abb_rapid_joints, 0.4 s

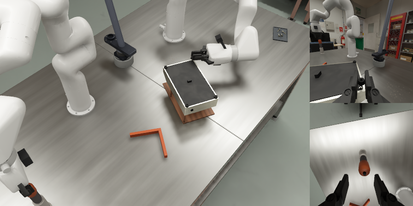R joints -1 2 -54 113 2 66 -136, 340 -718 246, 0 0 -100, -99 16 0, 55. L joints 109 -77 -112 127 5 79 -116, 334 152 143, -66 -75 3, -75 66 0, 14. Camera 857 -725 1065, -41 46 -79, 74 67 0
T_ROB_R: MoveAbsJ [-1.0,1.7,-53.9,112.8,1.7,66.1,-136.3], vmax, fine, tool0;
T_ROB_R: g_MoveTo 55.2;
T_ROB_L: MoveAbsJ [109.3,-76.9,-111.7,126.7,5.0,79.4,-115.9], vmax, fine, tool0;
T_ROB_L: g_MoveTo 14.5;

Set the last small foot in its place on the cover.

T_ROB_L: MoveAbsJ [109.9,-77.4,-112.5,126.0,4.4,79.4,-116.2], vmax, fine, tool0;
T_ROB_L: g_MoveTo 8.3;
